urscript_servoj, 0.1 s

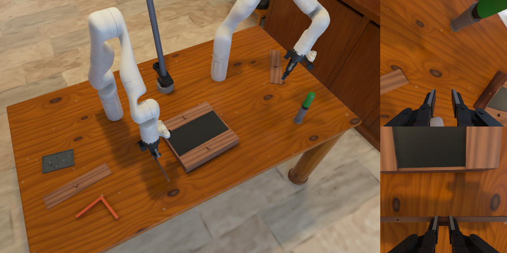R joints 19 27 10 112 -7 41 90, 449 -250 874, 0 0 -100, 100 7 0, 17. L joints -53 25 -12 102 -9 65 13, 366 537 949, 0 -30 -96, 55 -80 25, 30. Camera 1078 -391 1966, -51 27 -82, 45 89 1
servoj([0.3318, 0.4776, 0.1825, 1.9555, -0.1305, 0.7227, 1.5730]) # right
rq_move(204) # right
servoj([-0.9298, 0.4351, -0.2122, 1.7752, -0.1498, 1.1423, 0.2208]) # left
rq_move(166) # left

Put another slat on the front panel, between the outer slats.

servoj([0.2661, 0.5252, 0.1617, 1.9947, -0.1425, 0.6353, 1.6396]) # right
rq_move(255) # right
servoj([-0.9869, 0.4451, -0.1648, 1.7844, -0.1132, 1.1103, 0.2631]) # left
